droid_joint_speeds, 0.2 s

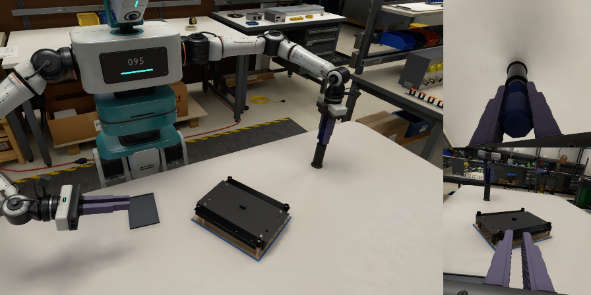R joints 28 63 -56 96 -22 49 -109, 426 -131 168, 17 98 -15, 99 -17 0, 14. L joints 84 89 -95 73 -87 80 -118, 353 655 135, 0 0 -100, 98 -20 0, 29. Torso joints 387. Base. Camera 1091 -165 782, -74 37 -57, 43 90 2

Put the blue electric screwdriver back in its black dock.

[0.00, 0.00, 0.00, 0.00, 0.00, 0.00, 0.00, 0.89, 0.00, 0.01, 0.00, 0.03, -0.02, 0.00, 0.02, 0.57, 0.000, 0.000, 0.000, 0.00]
